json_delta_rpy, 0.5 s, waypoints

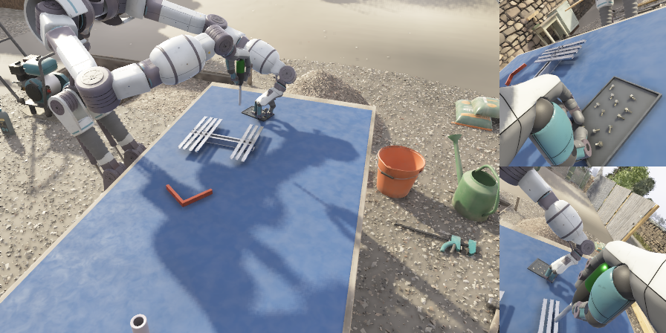R 747 -23 329, 5 16 -99, 34 93 17, 22, tips 22 36 153, 33 79 154, 9 79 154. L 783 254 2, -2 -3 -100, 65 76 -3, 0, tips 24 -44 133, 27 -72 135, 9 -54 92. Base. Camera 1220 -1434 968, -23 77 -59, 95 30 2

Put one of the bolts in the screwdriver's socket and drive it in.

{"right": {"position": {"x": -0.2, "y": 0.0, "z": 1.4}, "grip": 0.06, "thumb": {"thumb_x": 3.0, "thumb_y": 25.9, "thumb_z": -8.0}, "index": {"index_x": -2.4, "index_y": -14.3, "index_z": -5.0}, "middle": {"middle_x": -0.3, "middle_y": -10.0, "middle_z": -4.0}}, "left": {"position": {"x": -1.4, "y": 0.8, "z": 2.5}, "rotation": {"roll": 0.0, "pitch": -0.1, "yaw": 0.0}, "thumb": {"thumb_x": 1.0, "thumb_y": -0.1, "thumb_z": 0.3}, "index": {"index_x": -1.0, "index_y": -1.0, "index_z": 1.2}, "middle": {"middle_x": 0.0, "middle_y": -0.1, "middle_z": 0.2}}}
